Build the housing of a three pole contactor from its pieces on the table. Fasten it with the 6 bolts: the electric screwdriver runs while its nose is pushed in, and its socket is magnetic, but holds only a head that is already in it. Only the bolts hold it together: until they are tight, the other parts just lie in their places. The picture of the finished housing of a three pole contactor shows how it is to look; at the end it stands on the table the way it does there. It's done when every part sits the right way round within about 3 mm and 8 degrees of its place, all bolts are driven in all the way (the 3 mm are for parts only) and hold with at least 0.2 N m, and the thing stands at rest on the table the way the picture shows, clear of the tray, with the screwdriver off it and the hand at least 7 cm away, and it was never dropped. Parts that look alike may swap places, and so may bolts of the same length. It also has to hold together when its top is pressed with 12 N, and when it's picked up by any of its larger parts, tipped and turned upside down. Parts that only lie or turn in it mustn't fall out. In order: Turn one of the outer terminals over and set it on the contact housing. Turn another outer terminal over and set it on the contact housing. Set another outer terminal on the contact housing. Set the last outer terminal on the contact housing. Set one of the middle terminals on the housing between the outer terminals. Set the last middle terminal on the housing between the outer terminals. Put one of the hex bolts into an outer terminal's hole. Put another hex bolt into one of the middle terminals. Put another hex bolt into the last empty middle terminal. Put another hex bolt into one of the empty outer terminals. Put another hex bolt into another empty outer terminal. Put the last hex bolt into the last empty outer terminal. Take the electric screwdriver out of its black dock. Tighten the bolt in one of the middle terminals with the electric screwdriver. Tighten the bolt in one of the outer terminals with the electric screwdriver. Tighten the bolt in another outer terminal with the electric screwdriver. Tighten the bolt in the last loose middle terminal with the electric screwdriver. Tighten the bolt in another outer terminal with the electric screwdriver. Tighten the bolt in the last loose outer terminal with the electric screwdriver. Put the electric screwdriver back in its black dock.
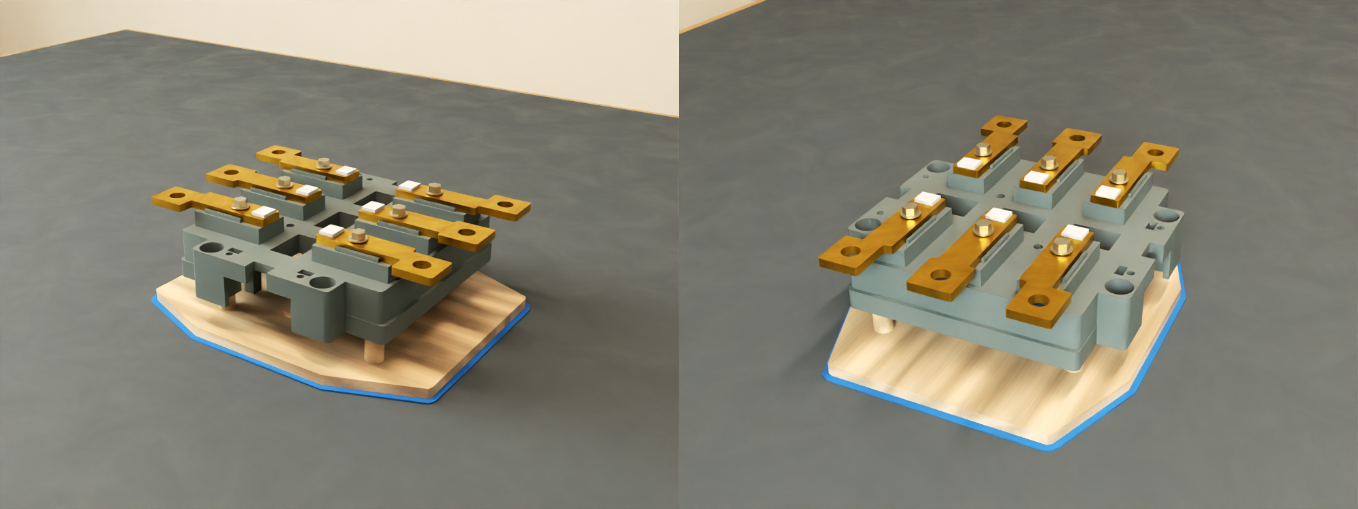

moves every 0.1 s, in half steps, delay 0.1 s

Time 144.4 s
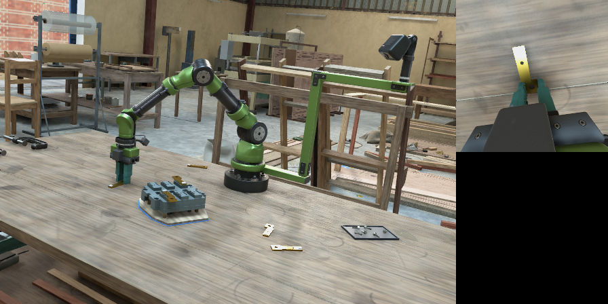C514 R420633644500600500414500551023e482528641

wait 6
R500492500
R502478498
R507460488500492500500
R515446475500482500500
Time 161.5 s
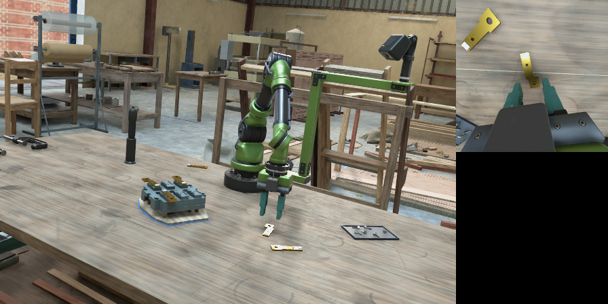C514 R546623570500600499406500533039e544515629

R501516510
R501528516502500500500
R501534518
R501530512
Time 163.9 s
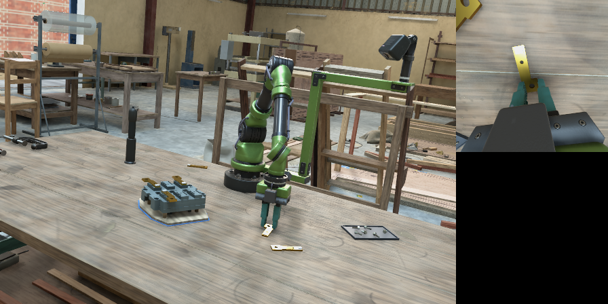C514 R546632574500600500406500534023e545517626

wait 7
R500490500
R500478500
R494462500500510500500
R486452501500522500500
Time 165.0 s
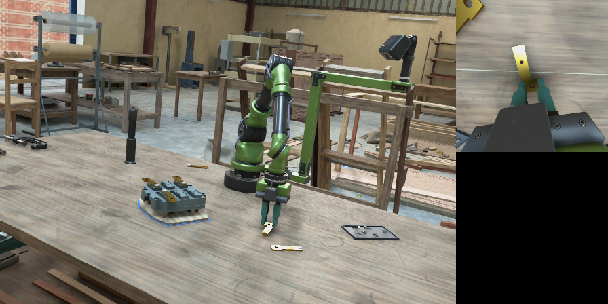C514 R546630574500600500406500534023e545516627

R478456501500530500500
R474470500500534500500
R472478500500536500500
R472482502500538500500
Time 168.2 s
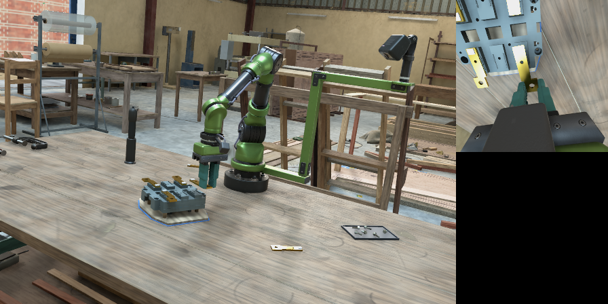C514 R496608577500600500582500557023e536512632

R498518502
R500506500500500500500
R500500500
hold
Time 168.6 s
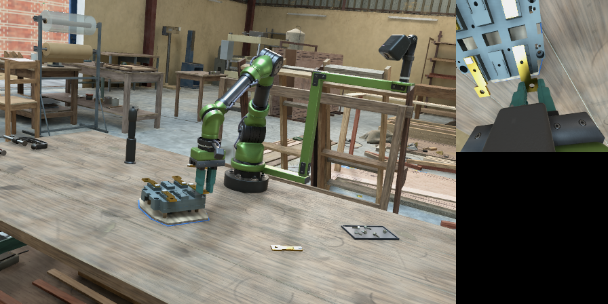C514 R495611577500600500585500553023e536513630

hold
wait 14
R500504500e506504494
R502512498
R502516498502500500500
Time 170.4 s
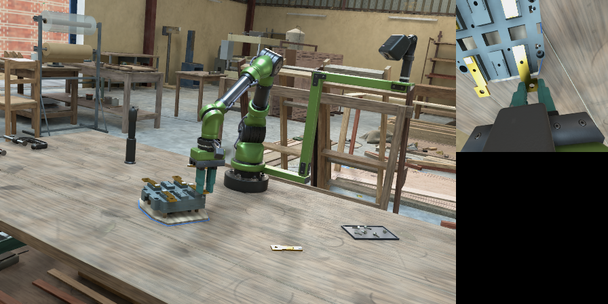C514 R495612577500600500584500554023e536514629

R502514500
R502510500
hold
hold
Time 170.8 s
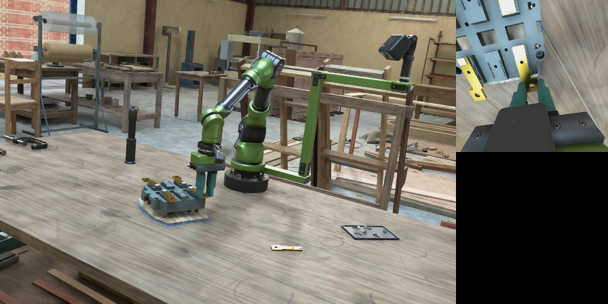C514 R495615577500600501584500554023e537515627

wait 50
R500502500500500500514
R500502500500500500511
hold
hold
hold
hold
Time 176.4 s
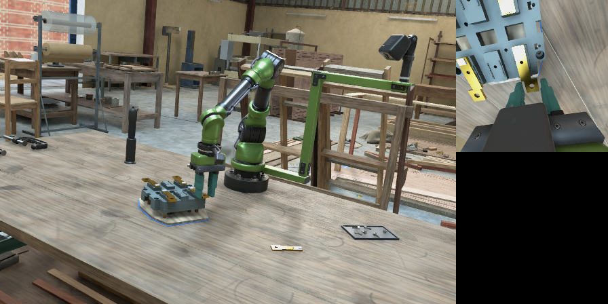C514 R495615577500600501584500554034e537515627

R500494500
R500484500
R506472494500494500500
R523466483500486500500
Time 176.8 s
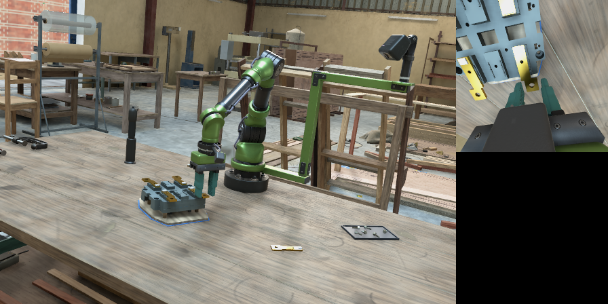C514 R496613577500600501584500554034e537514629

R540472472500478500500
R552490463500470500500
R559506457500466500505
R561512457500466500500
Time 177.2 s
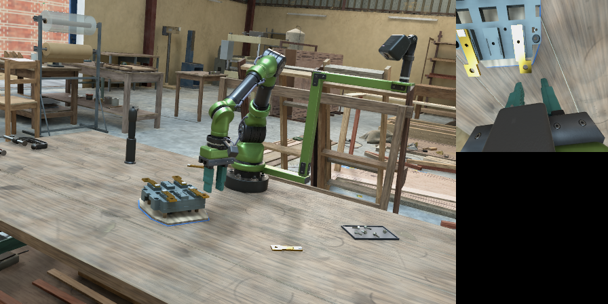C514 R503608572499600500575500566034e539514630

R561512457500466500500
R563510458498464500500
R563510458498464500503
R563510458500466500500
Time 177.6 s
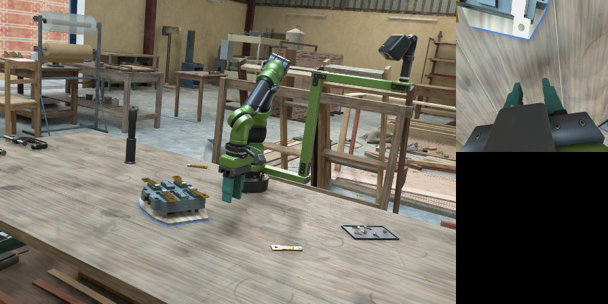C514 R517611562499600500554500584039e543517626

R563510458500466498500
R561512457498464498500
R559512457498464500500
R559510455500466500500
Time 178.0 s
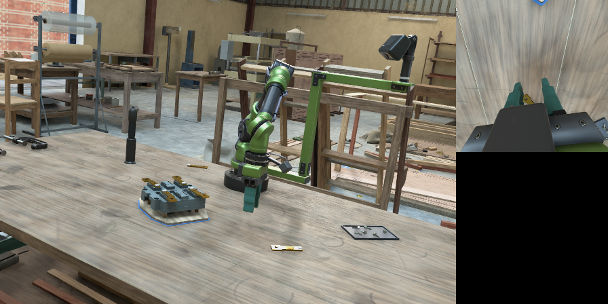C514 R531613553500600500530500595037e546522621

R559508455500466500500
R559510457500466500500
R556518461498468498503
R550528465498470500500
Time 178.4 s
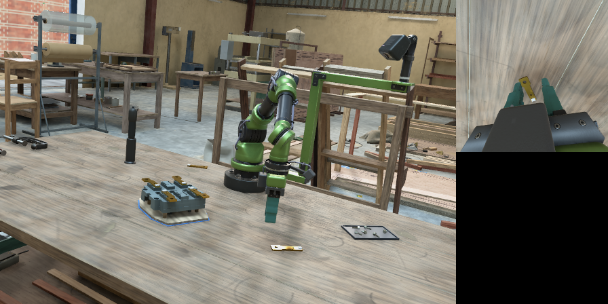C514 R544615543499600500504500600037e549529615

R538534474500478500500
R519532487
R504524496
R500510498498500500500
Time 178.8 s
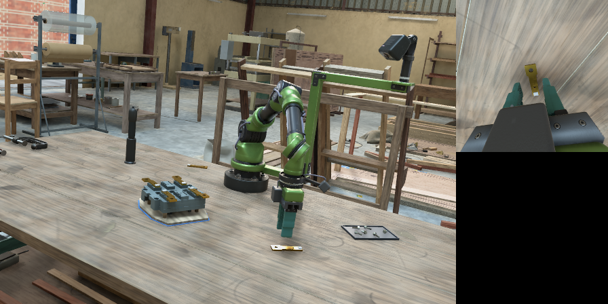C514 R552622537499600500488500599040e551536610

R500502500
hold
hold
hold
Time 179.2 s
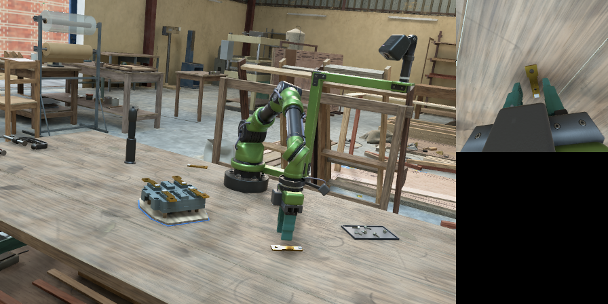C514 R552623537500600499488501599040e552536609

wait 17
R498504500
R494510500
R488520501500500498500
R480530503
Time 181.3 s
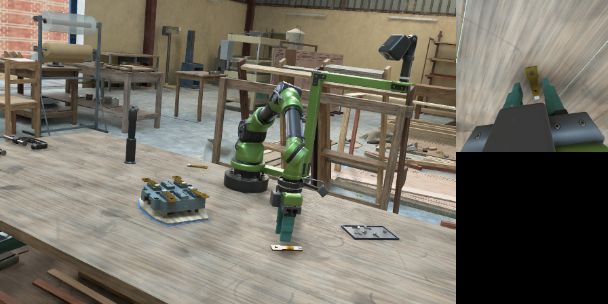C514 R551625537500600499488501599040e551537609

R482534501
R490530499
R494524500502500500500
R498516500
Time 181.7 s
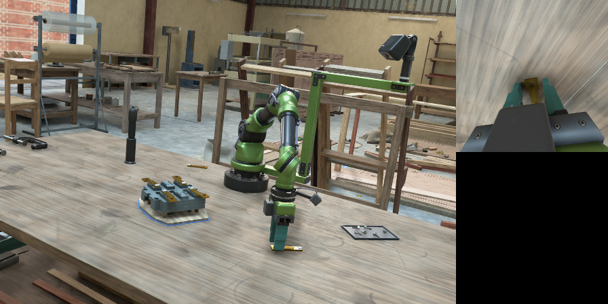C514 R548631537500600499488501599040e550539607

R500508498
hold
R500500500
hold
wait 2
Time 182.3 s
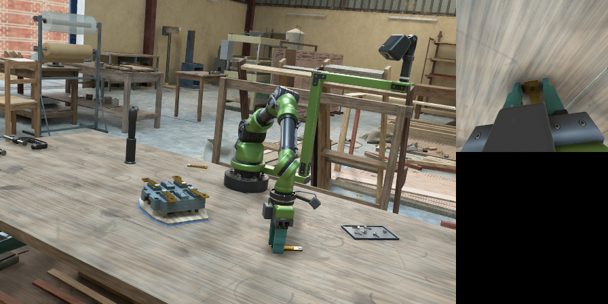C514 R548633537500600500488500599040e549540606

hold
hold
R500500500500500500460
hold
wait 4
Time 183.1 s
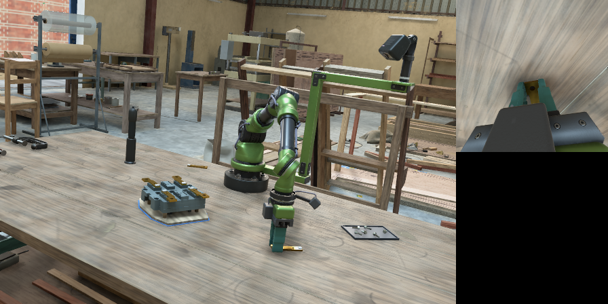C514 R548633537500600500488500599025e550540606

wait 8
R500490500
R500476500
R489460509500504500500
R473448522500510500500
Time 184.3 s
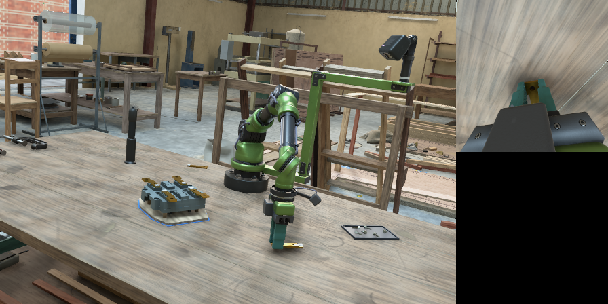C514 R547630538500600500488500599025e549539607

R452452539500518500500
R433462554500526500500
R424468564502528500500
R422470564502528500500
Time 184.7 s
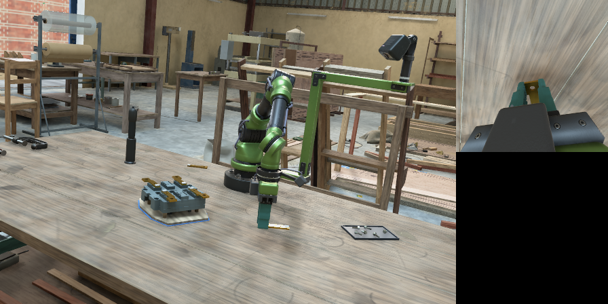C514 R536620547500600499503501600025e546528614

R424474562500528500500
R424476564500530500500
R422474566502530500500e484468539
R422474566502528500500
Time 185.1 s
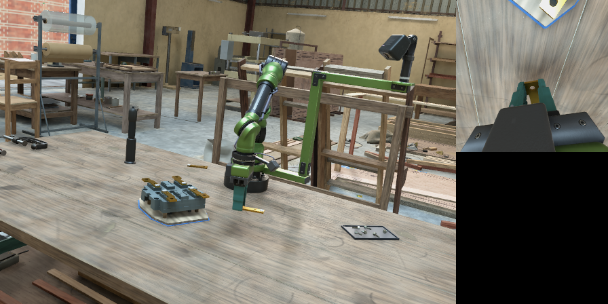C514 R519614561500600499525501597025e540518624

R422476566502528500500
R420480566502530502500
R420482564500528500500
R418484561500528500500
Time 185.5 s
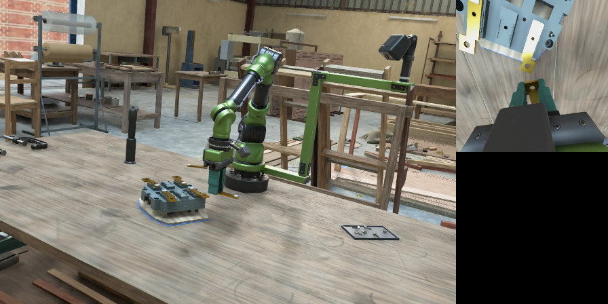C514 R499609578500600499548500588025e534511634

R416488563502530500500
R418492565502528500500
R418494565500528502500
R420498566500528502500
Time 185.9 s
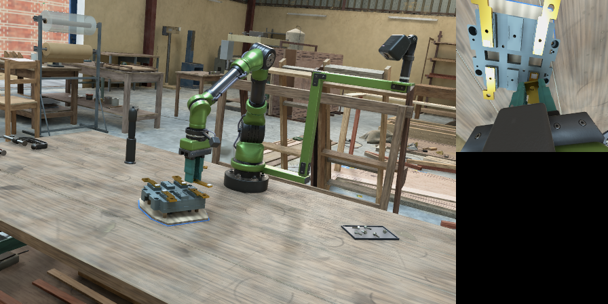C514 R481607592500600500566500575025e529509638

R420498564502528500500
R420500562502528500500
R429506558500526500500
R439516551500522500500
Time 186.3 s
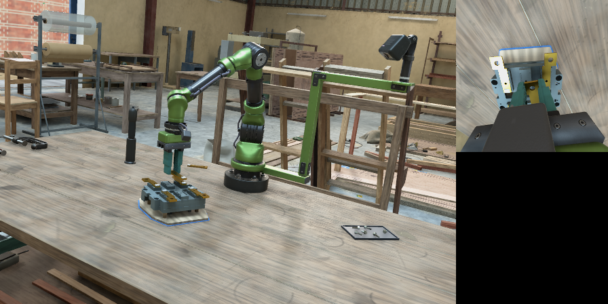C514 R464607606500600500581500559025e522510637

R460522532500514502500
R485524511500506502500
R498518502
hold
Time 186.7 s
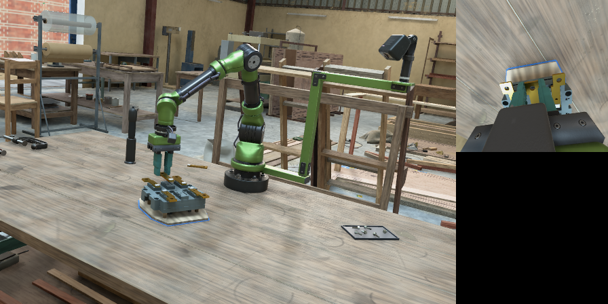C514 R458612610499600500584500554025e519512634

hold
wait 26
R500506498
R500514498498500500500
R500516498
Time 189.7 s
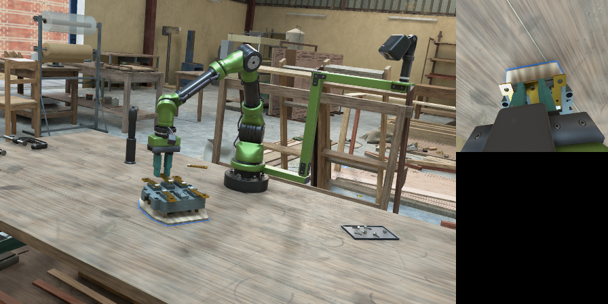C514 R458613610499600500584500554025e518512634

R502512500
R502506500
hold
hold
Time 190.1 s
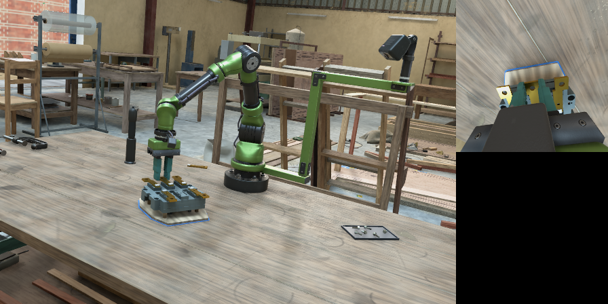C514 R459615610500600499584501554025e518513633

hold
hold
hold
hold
hold
hold
hold
hold
hold
hold
hold
hold
hold
hold
hold
hold
hold
hold
hold
hold
hold
hold
hold
hold
hold
hold
hold
R502502498
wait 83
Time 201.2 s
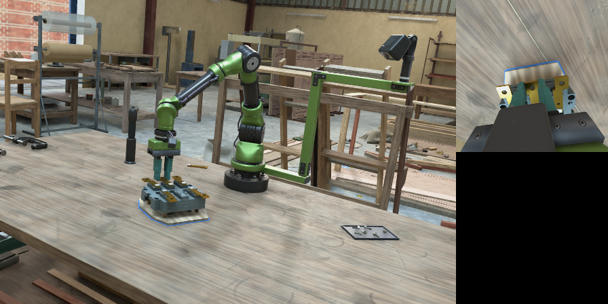C514 R459615609500600499584501554025e518513633

hold
hold
R500502500500500500514
R500502500500500500509
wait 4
R500496500
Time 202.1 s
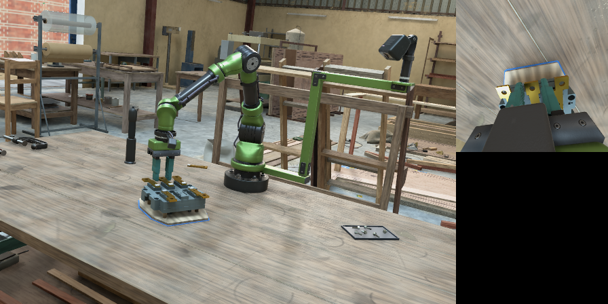C514 R459615609500600499584501554034e518513633

R500482500
R498470508500498500500
R490464533500492500500
R480466561500488500504
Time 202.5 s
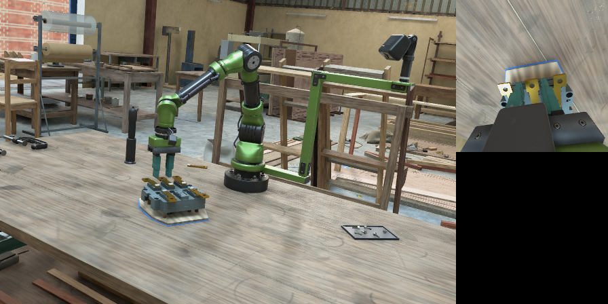C514 R459612610500600499584501554034e519511635

R471478584500484500500
R464492598500480500500
R464498604502478500500
R468500604502478500500
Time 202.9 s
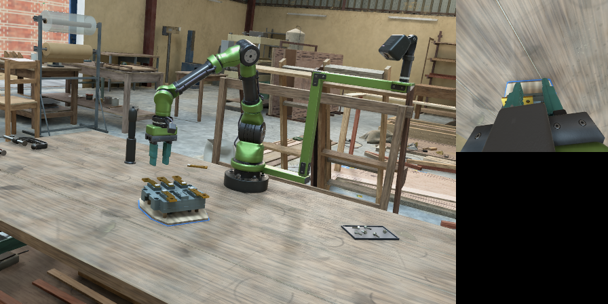C514 R452607630499600499575501566038e515507646

R476502605500478500500
R480502607500478500500
R484498605502478500500
R490498604502478500503
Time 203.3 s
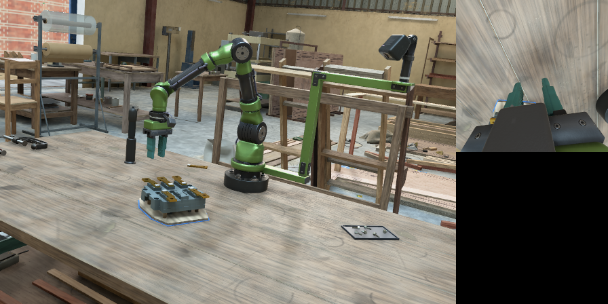C514 R447607651500600499565501576038e512507651

R496498604500478500500
R502500604500478500500
R506500605502478500500
R512502603502478500503
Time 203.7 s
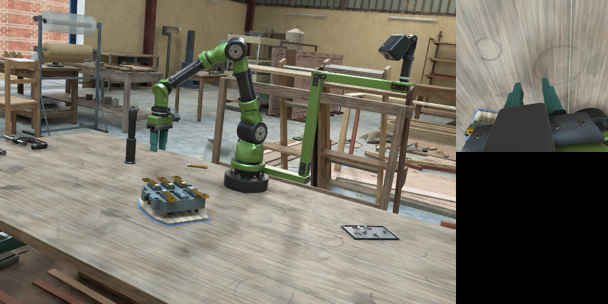C514 R446607677500600500549501587041e508506660

R522504603500476500497
R534508600500476500500
R551512593502476500500
R565514582502474500508
